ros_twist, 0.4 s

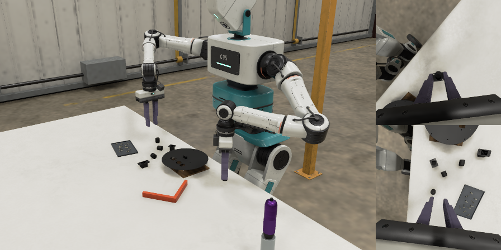R 391 -238 107, 0 0 -100, 100 5 0, 30. L 335 268 53, 0 0 -100, 60 80 0, 31. Base. Camera 1081 1237 751, -48 -79 -38, -85 52 -2

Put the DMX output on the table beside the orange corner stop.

right_twist: {linear: {x: 0.000, y: 0.000, z: 0.000}, angular: {x: 0.00, y: 0.00, z: 0.00}}
right_gripper: {position: 0.030}
left_twist: {linear: {x: 0.095, y: -0.116, z: 0.058}, angular: {x: -0.01, y: 0.00, z: -0.71}}
left_gripper: {position: 0.020}
cmd_vel: {linear: {x: 0.000, y: 0.000}, angular: {z: 0.000}}
